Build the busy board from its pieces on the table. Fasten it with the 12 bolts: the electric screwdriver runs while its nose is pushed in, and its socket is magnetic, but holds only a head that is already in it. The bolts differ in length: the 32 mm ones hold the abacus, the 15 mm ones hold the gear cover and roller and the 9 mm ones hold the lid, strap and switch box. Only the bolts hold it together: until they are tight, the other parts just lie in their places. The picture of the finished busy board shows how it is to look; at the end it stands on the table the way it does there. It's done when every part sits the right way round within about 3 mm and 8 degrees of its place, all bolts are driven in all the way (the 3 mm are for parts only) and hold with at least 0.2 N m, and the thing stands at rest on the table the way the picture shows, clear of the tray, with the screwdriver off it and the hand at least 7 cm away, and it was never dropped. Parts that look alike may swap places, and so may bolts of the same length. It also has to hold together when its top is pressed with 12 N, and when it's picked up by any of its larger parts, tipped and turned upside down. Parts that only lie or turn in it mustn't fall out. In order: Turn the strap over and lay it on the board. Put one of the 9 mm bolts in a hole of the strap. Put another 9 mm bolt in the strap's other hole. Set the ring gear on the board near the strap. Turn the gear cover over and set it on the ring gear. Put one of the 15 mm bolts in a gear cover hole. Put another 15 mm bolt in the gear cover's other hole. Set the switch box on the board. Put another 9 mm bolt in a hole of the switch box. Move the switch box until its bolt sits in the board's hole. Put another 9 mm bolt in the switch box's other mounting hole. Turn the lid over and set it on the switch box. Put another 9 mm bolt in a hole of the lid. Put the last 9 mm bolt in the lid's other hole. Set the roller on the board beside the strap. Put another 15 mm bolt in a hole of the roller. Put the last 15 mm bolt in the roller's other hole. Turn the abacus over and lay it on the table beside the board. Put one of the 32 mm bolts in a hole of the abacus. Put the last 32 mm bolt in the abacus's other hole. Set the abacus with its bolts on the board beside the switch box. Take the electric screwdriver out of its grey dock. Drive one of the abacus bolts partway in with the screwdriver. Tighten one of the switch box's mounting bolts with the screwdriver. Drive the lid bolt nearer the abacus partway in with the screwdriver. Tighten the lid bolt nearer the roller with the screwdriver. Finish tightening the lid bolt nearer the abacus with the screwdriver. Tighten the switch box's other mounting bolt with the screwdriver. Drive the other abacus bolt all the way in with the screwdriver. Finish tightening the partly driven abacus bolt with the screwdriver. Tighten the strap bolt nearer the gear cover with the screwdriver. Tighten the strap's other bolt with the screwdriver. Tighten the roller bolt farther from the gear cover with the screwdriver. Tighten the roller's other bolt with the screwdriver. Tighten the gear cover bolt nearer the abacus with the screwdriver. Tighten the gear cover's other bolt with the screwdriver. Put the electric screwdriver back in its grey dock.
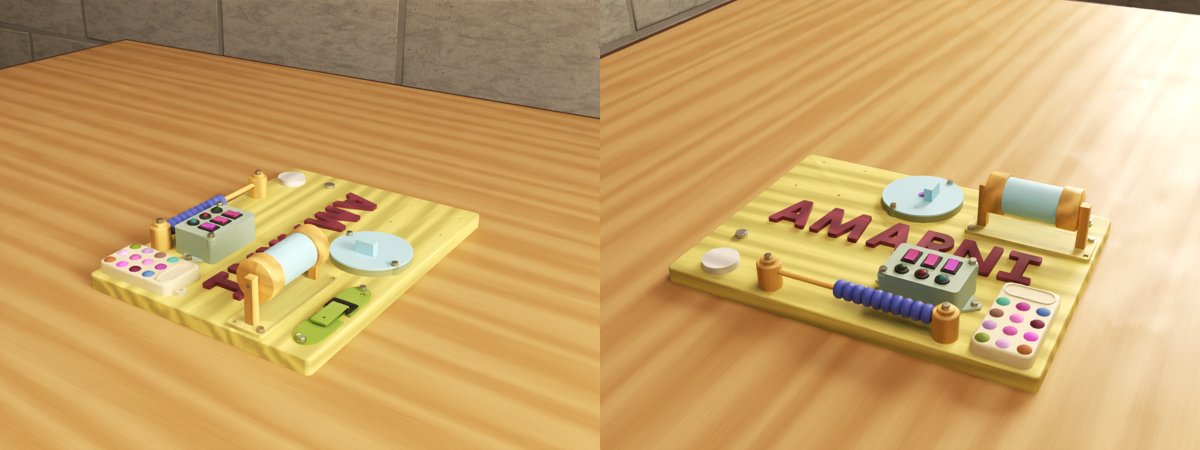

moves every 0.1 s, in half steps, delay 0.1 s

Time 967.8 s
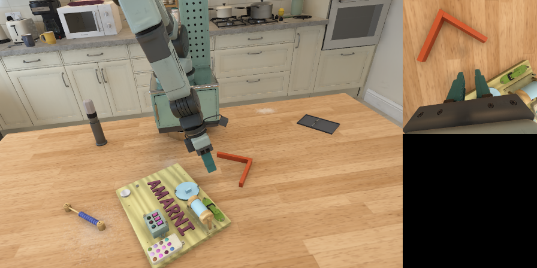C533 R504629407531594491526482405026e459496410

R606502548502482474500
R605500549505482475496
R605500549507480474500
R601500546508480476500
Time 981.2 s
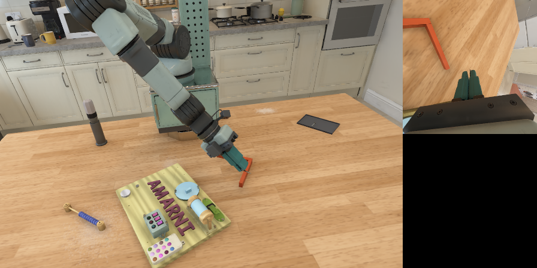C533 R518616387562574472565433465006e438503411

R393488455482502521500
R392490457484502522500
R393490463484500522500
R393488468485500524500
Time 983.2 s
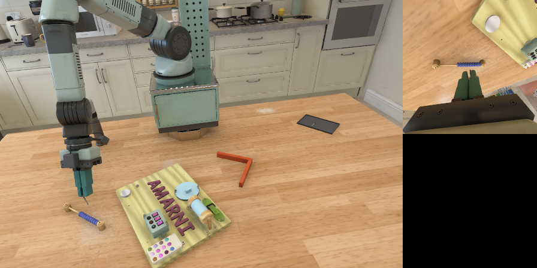C533 R404623376500590456598492483006e411496434

R424512526506498512500
R448508521505498509500
R464506514
R485502506501500502500
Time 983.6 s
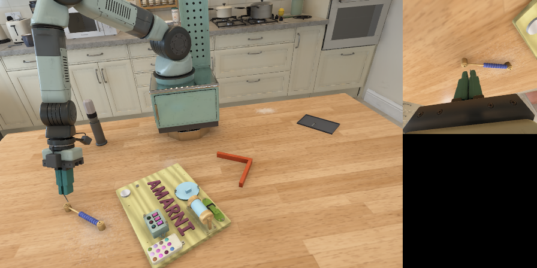C533 R390625381493591460599500484006e406498438

hold
hold
hold
hold
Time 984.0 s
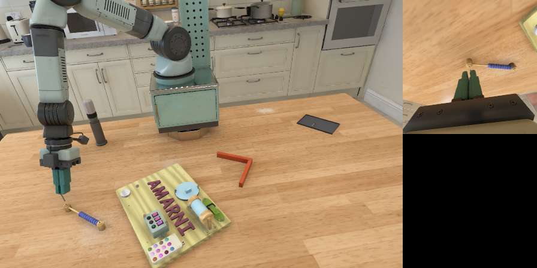C533 R389625381493591460599501484006e406498438

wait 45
R500502500
R500506500499502503500
R500508500
R502508499498502505500
R500508500
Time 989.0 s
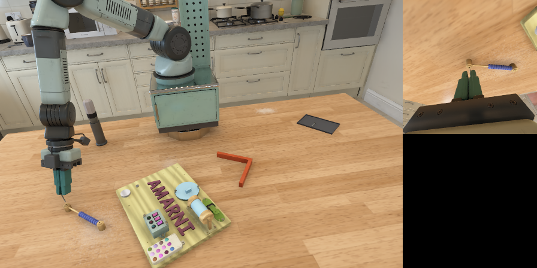C533 R389626381491591460599502483006e410498434

R500508500
R498510501
R500508500
hold
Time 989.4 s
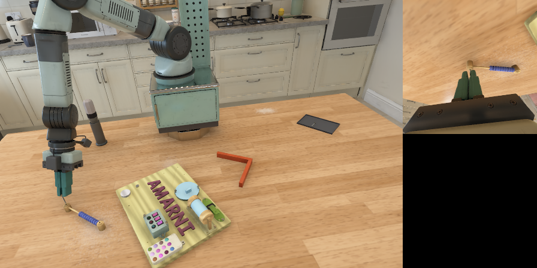C533 R389628381490591459598503483006e411499431

R500502500
R500506500
R498508501
R500500500
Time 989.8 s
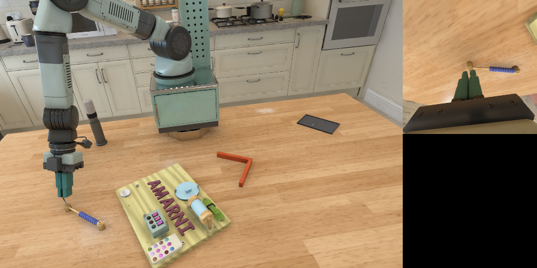C533 R389629381490591459598503483006e411500431

hold
hold
hold
hold
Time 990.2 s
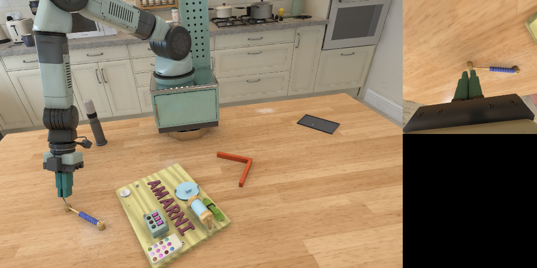C533 R389629381490591459598503483006e411500431

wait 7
R499500503
hold
R496500502
R497500499
R498500496
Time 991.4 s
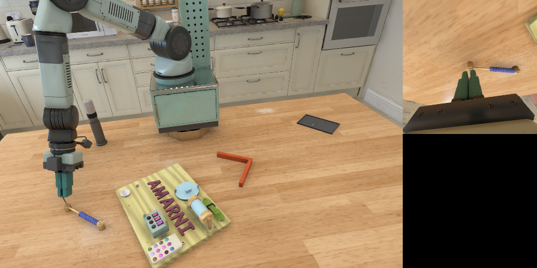C533 R388629381490591459598503483006e411500431

hold
R501500497
hold
R502500499
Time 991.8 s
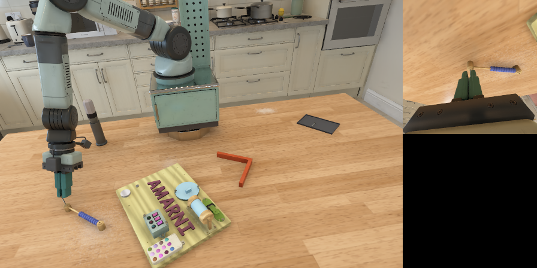C533 R388629381490591459598503483006e411500431

hold
R501500502
hold
hold
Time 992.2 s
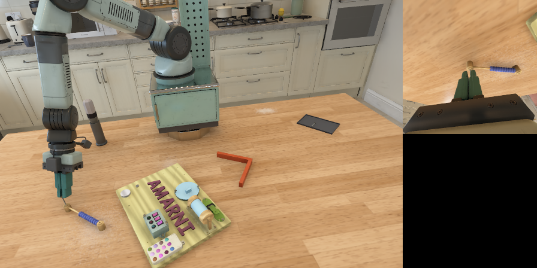C533 R389629381490591459598503483006e411500431

hold
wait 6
R500502500
R500506500
R500512500
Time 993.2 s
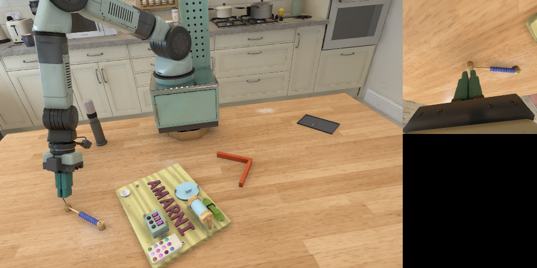C533 R389629381490591459598503483006e411500431

R497514499
R497512499
R500512500
R503512501
